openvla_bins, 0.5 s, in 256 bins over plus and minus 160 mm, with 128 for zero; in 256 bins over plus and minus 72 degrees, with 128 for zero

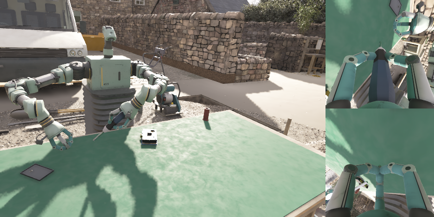R -461 194 1055, 46 81 36, -55 -5 83, 0, tips 0 -8 132, 7 4 132, -6 4 131. L -253 78 1100, -75 64 17, -54 -43 -73, 26, tips 0 22 144, 17 -8 144, -19 -11 144. Base. Camera 650, 7 -93 -35

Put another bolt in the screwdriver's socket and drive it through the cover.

150 127 152 83 68 86 1 128 128 128 128 128 128 128 128 128 128 128 129 128 128 128 19 128 128 128 128 128 128 128 128 128 128 128 128
